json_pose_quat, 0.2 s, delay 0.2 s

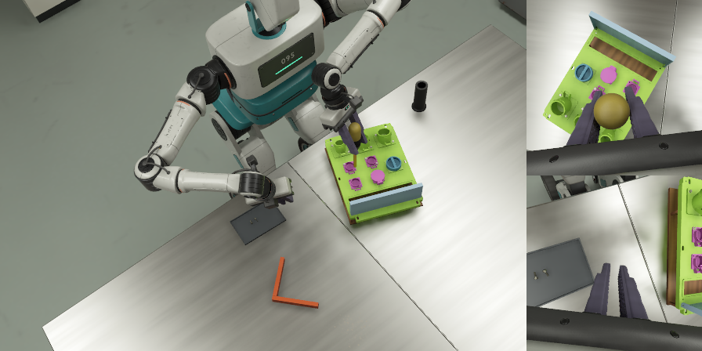R 406 -231 79, -11 39 -91, 51 81 29, 14. L 454 7 188, 37 10 -92, 26 -97 0, 35. Base. Camera 1211 -631 1663, -49 21 -85, 58 80 -14
{"right": {"position": [0.406, -0.231, 0.079], "rotation": [0.104, -0.251, -0.945, -0.181], "gripper": 0.014}, "left": {"position": [0.454, 0.007, 0.188], "rotation": [0.024, -0.972, -0.129, -0.193], "gripper": 0.035}, "base": [0.000, 0.000, 0.000]}

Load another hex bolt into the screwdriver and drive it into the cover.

{"right": {"position": [0.386, -0.296, 0.057], "rotation": [-0.001, 0.037, -0.997, -0.065]}, "left": {"position": [0.453, 0.007, 0.183], "rotation": [0.025, -0.973, -0.126, -0.190], "gripper": 0.024}}
